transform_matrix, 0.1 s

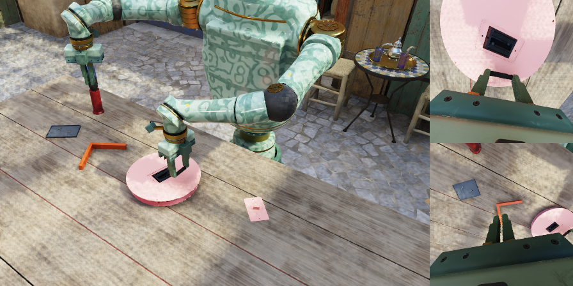R 437 -406 252, 0 0 -100, -61 79 0, 7. L 463 -9 84, -5 1 -100, -100 6 5, 47. Base. Camera 1130 576 836, -66 -45 -60, -57 82 1
right matrix: -0.795 -0.607 0.003 0.437 -0.607 0.795 0.001 -0.406 -0.003 -0.001 -1.000 0.252; gripper: 0.007
left matrix: -0.060 -0.997 -0.049 0.463 -0.998 0.060 0.012 -0.009 -0.009 0.050 -0.999 0.084; gripper: 0.047
base: 0.000 0.000 0.000

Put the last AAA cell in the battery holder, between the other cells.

right matrix: -0.795 -0.607 0.003 0.437 -0.607 0.795 0.002 -0.406 -0.004 -0.001 -1.000 0.252; gripper: 0.008
left matrix: -0.181 -0.983 -0.005 0.472 -0.983 0.181 -0.003 -0.052 0.004 0.004 -1.000 0.081; gripper: 0.037
